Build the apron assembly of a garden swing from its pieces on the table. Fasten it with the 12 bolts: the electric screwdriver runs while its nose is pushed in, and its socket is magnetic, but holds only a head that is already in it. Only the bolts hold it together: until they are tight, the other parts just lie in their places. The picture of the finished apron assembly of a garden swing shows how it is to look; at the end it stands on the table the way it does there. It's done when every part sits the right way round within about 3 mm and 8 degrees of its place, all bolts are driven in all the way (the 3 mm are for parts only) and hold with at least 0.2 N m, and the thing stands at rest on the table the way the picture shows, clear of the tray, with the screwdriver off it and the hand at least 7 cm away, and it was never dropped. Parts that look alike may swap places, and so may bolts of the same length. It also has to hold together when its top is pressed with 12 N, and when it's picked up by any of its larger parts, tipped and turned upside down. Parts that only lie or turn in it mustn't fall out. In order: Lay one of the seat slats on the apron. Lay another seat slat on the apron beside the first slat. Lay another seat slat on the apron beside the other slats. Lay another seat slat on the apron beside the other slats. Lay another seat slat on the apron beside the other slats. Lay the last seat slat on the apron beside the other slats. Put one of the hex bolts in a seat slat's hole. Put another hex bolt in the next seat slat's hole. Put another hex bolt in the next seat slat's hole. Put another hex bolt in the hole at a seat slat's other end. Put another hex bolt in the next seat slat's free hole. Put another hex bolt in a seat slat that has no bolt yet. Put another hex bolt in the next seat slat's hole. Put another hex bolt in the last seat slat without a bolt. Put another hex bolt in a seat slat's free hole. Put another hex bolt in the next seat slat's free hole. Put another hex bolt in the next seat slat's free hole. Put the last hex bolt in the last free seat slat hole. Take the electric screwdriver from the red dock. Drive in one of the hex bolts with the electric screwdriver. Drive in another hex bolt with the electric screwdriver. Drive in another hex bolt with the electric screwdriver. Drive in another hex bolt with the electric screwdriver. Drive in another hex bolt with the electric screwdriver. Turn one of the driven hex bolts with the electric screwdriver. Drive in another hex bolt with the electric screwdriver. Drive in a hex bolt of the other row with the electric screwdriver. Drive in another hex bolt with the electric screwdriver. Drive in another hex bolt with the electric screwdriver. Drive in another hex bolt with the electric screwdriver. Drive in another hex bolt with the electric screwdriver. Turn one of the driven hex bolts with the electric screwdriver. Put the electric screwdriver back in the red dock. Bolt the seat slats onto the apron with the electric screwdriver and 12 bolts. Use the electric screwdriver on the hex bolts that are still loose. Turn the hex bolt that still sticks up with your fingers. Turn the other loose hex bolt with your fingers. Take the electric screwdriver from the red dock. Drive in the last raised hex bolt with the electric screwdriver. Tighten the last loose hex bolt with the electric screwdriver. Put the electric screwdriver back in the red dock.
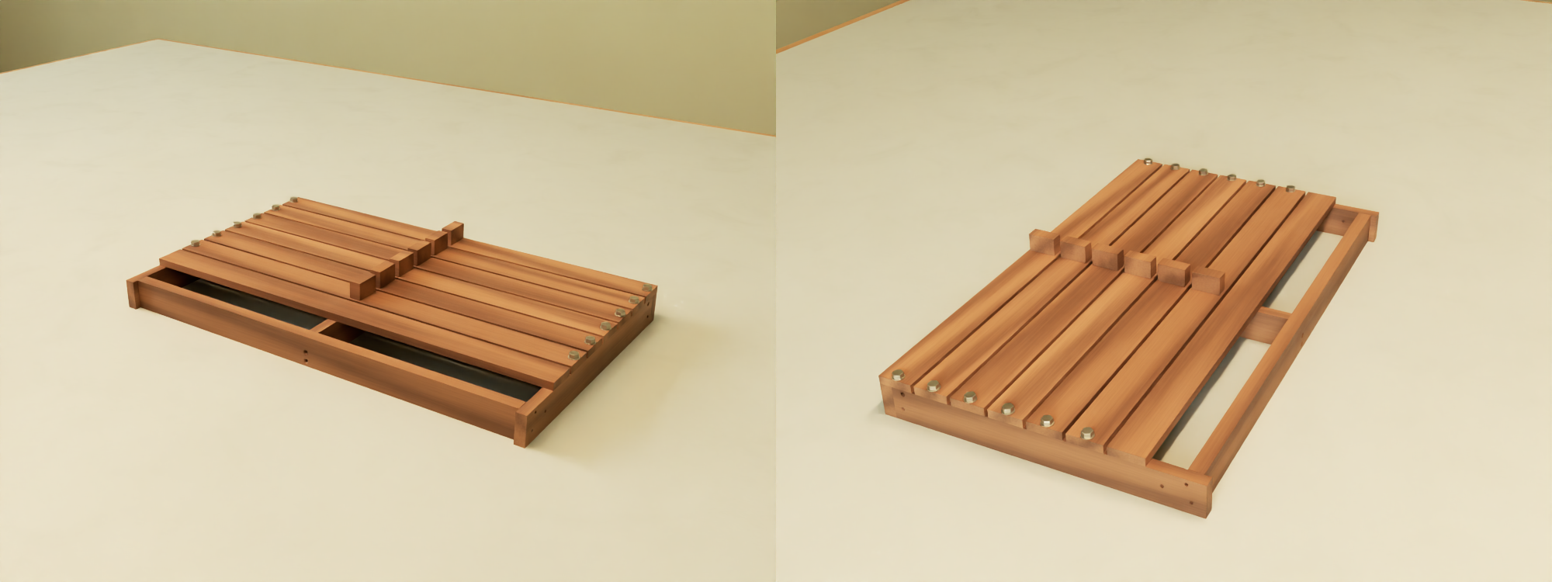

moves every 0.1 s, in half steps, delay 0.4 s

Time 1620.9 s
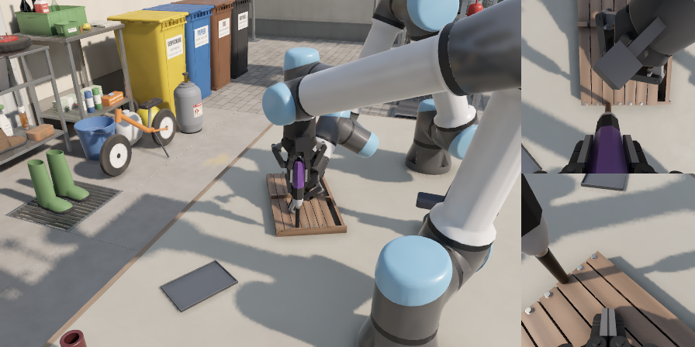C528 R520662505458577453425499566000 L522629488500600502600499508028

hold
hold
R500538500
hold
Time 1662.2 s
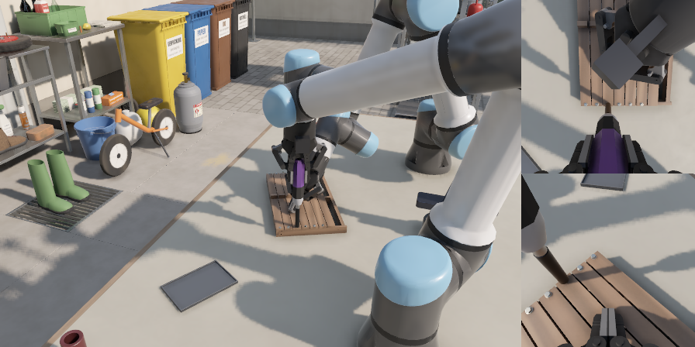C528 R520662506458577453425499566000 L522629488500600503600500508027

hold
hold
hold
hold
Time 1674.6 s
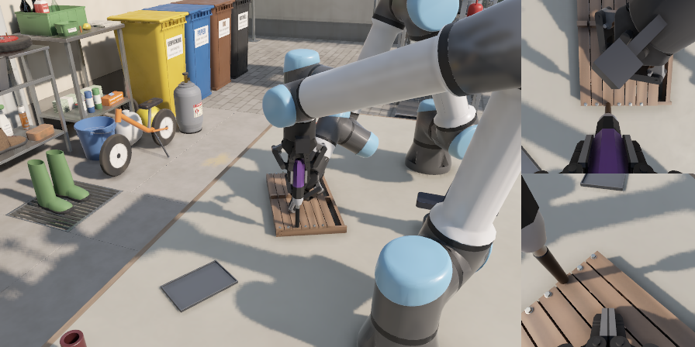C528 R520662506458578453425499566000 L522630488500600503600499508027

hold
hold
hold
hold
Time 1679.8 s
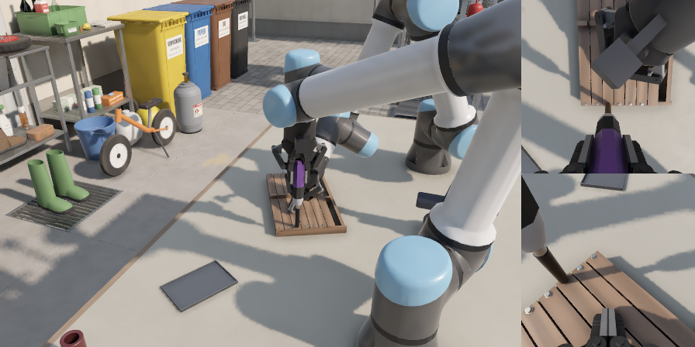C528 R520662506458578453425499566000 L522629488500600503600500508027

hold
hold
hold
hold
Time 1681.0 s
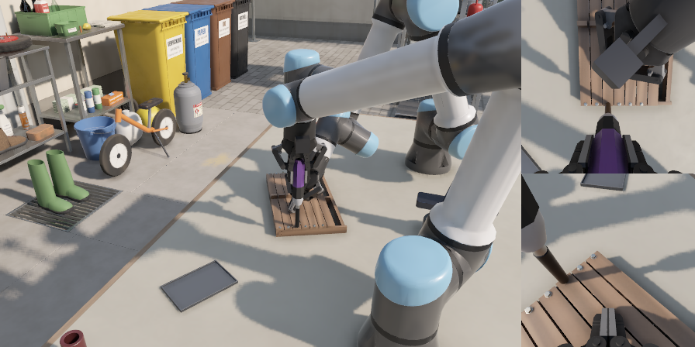C528 R520662506458577453425499566000 L522629488500600502600499508027

hold
hold
hold
hold
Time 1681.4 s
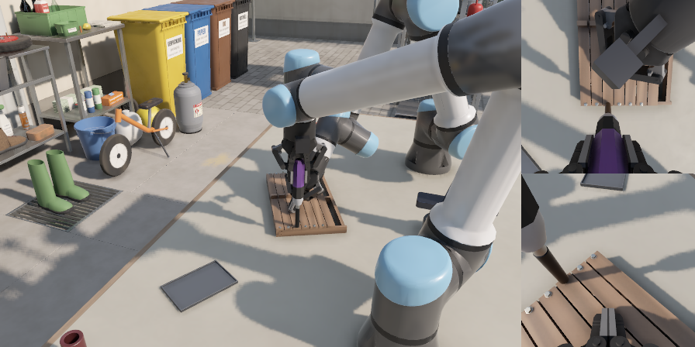C528 R520662506458578453425499566000 L522630488500600503600499508027

hold
hold
hold
hold
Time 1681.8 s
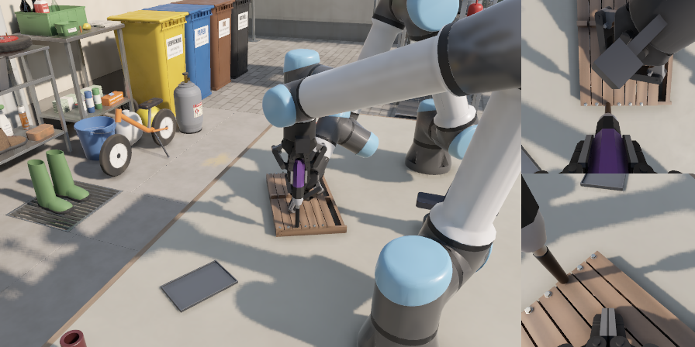C528 R520662506458578453425499566000 L522630488500600503600499508027

hold
hold
hold
hold
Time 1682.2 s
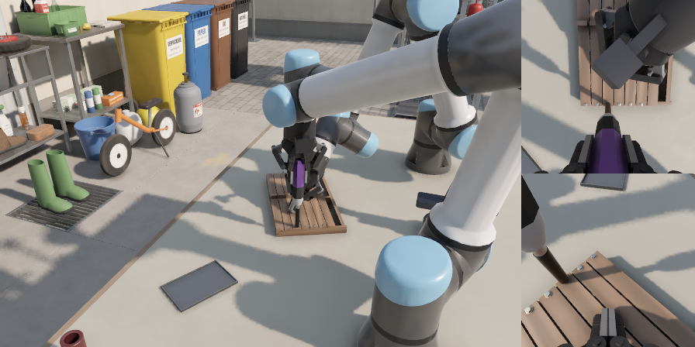C528 R520662506458578453425499566000 L522630488500600503600500508027

hold
hold
hold
hold
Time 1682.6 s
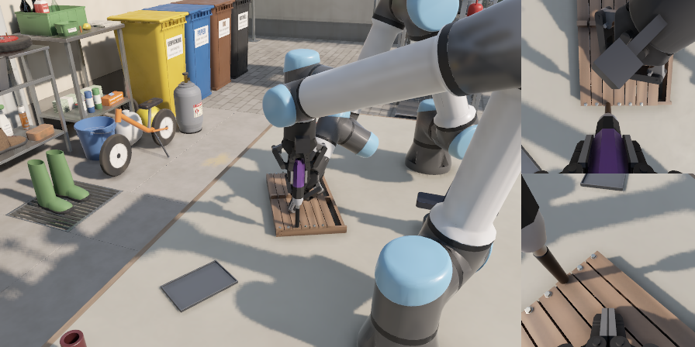C528 R520662506458578453425499566000 L522629488500600502600499508027

hold
hold
hold
hold
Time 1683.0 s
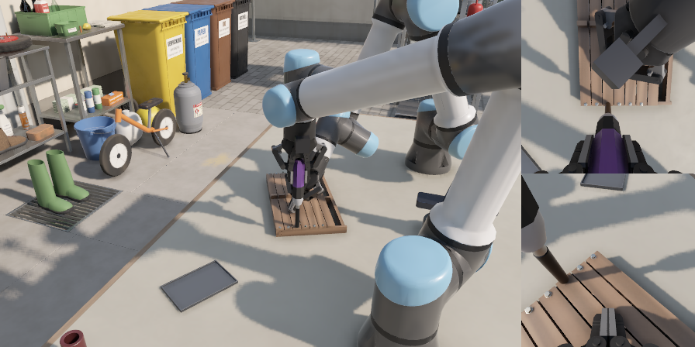C528 R520662506458578453425499566000 L522630488500600503600499508027

hold
hold
hold
hold
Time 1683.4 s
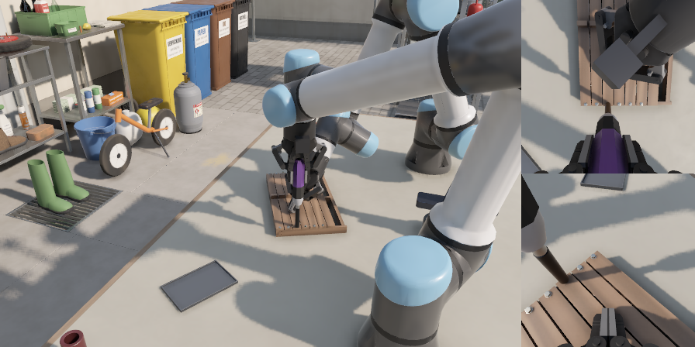C528 R520662506458578453425499566000 L522630488500600503600499508027

hold
hold
hold
hold
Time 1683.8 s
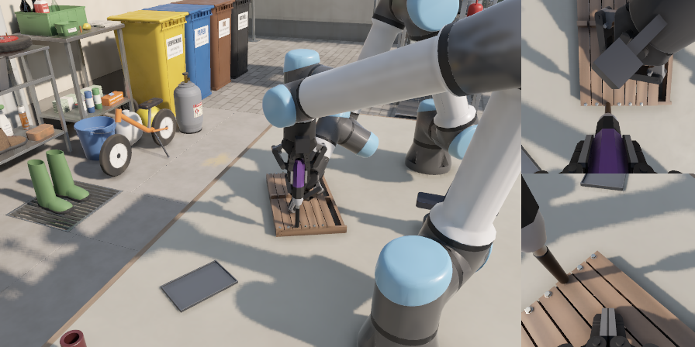C528 R520662506458578453425499566000 L522629488500600503600499508027

hold
hold
hold
hold
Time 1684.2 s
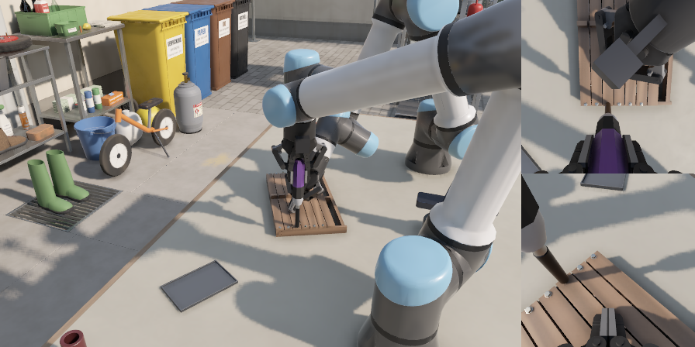C528 R520662506458578453425499566000 L522630488500600503600499508027

hold
hold
hold
hold
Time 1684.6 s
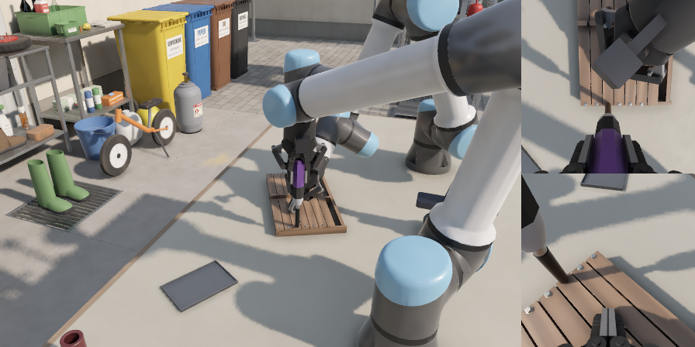C528 R520662506458578453425499566000 L522629488500600503600499508027

hold
hold
hold
hold
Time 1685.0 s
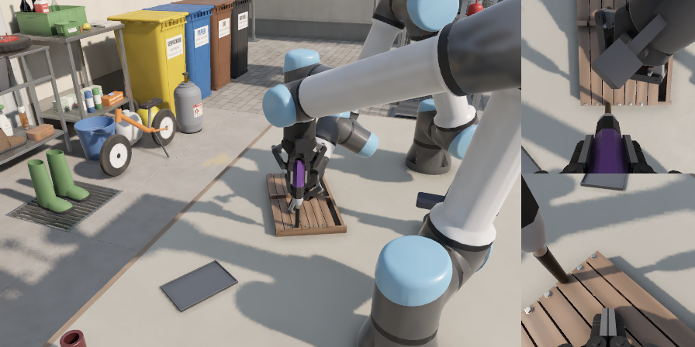C528 R520662506458578453425499566000 L522630488500600503600499508027

hold
L500504500499512498500
L500502500499528498500
L502502499499536498500
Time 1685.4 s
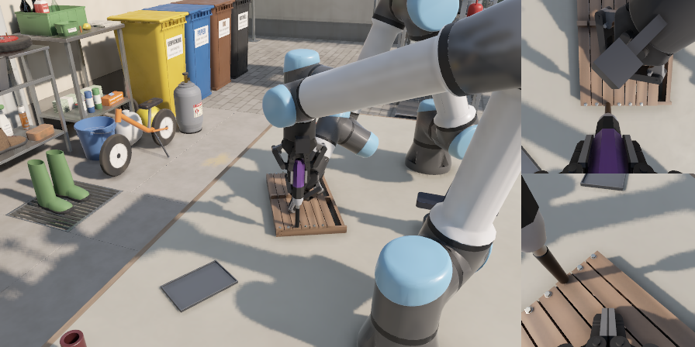C528 R520662506458578453425499566000 L522629488500600503600499508027

L502502499500538500500
L502502499499538498500
L501502502499536498500
L503502501499538498500
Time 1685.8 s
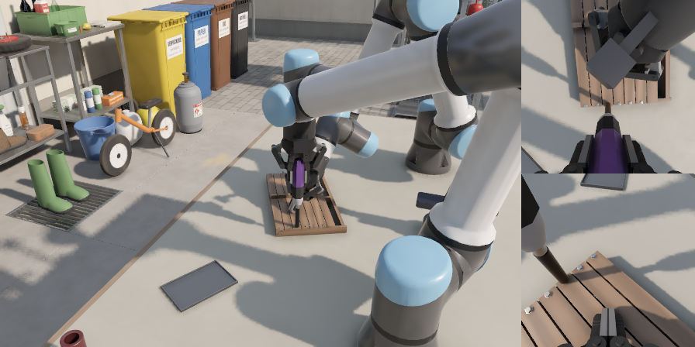C528 R520662506458578453425499566000 L522629488501600502600499495027

L502502499499538498500
L502502499499536498500
L502502499499536498500
L502502499499538498500
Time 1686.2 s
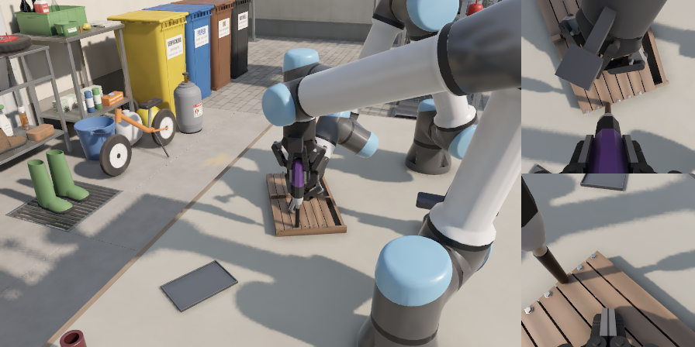C528 R520662506458578453425499566000 L522629488501600502595500468027

L500502500498538496500
L500502500498536496500
L502500499499536498500
L502502499499536498500
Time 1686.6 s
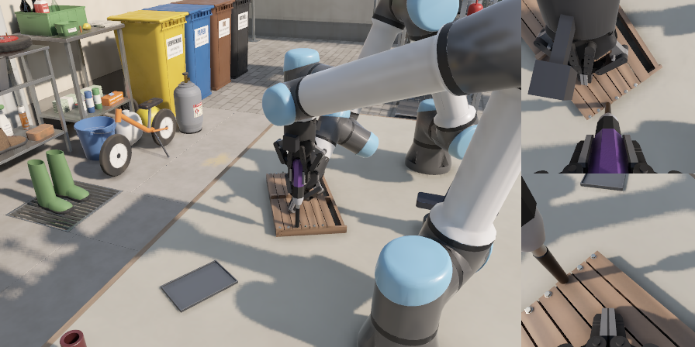C528 R520662506458578453425499566000 L522629488501600502582500443027

L502502499499536498500
L502502499499536498500
L502500499499536498500
L502500499498538496500
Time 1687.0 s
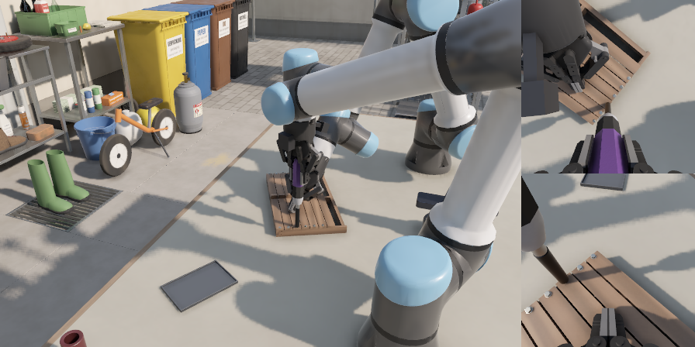C528 R520662506458578453425499566000 L522629488501600501563500422027

L502502499498536496500
L502502499498524496500
hold
hold
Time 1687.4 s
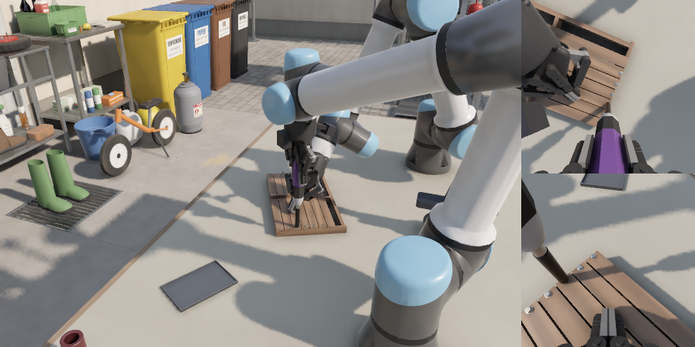C528 R520662506458577453425499566000 L523629488501600501539500408027

L502502499499500498500
hold
hold
hold
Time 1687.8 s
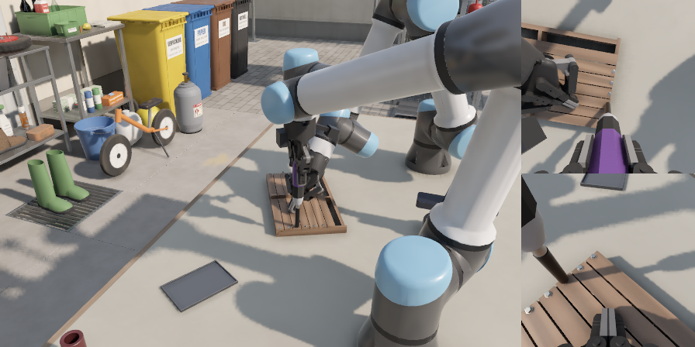C528 R520662506458578453425499566000 L522629488502600500525500403027

hold
hold
hold
hold
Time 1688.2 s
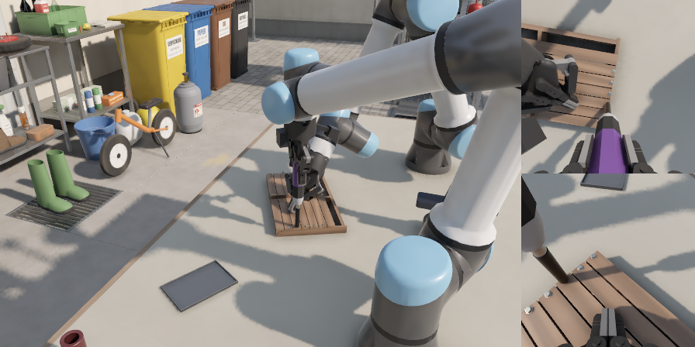C528 R520662506458578453425499566000 L522629488502600500525500403027

hold
hold
hold
hold
